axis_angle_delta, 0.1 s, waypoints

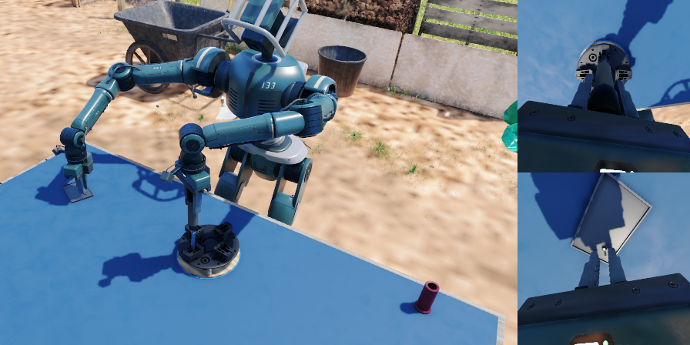R 497 -460 34, 0 0 -100, -94 -34 0, 15. L 555 73 243, 1 0 -100, -41 -91 0, 35. Base. Camera 1268 615 980, -74 -36 -57, -48 87 7

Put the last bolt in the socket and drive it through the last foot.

right position: 0.0 0.0 0.0; rotation: 0.35 -0.11 0.93 0.8
left position: -0.2 0.0 -0.1; rotation: 0.21 0.56 -0.80 0.6; gripper: 0.0
base: 0.0 -0.1 0.0
